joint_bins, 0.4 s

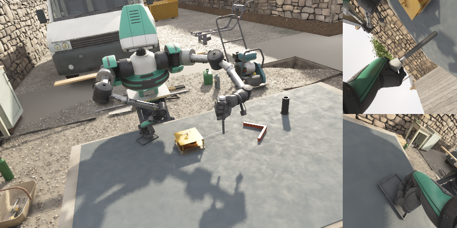R joints 99 15 -116 98 99 -101 -144, 371 -97 763, 10 -12 -99, -64 -76 3, 0, tips 18 40 105, 19 53 107, 6 45 63, -11 43 56, -22 42 51. L joints 105 43 -120 50 26 64 -21, 725 227 1003, 87 -50 -2, 50 86 6, 0, tips 35 -65 102, 20 -38 68, 5 -37 68, -9 -32 64, -22 -31 61. Torso joints 202. Base. Camera 1609 -162 1563, -87 16 -47, 26 96 -14

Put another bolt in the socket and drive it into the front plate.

131 129 131 131 131 125 130 0 128 128 128 128 128 128 128 128 128 128 128 128 128 128 128 128 128 128 128 128 128 128 0 128 128 128 129 128 128 128 128 128 128 128 128 128 128 128 128 128 128 128
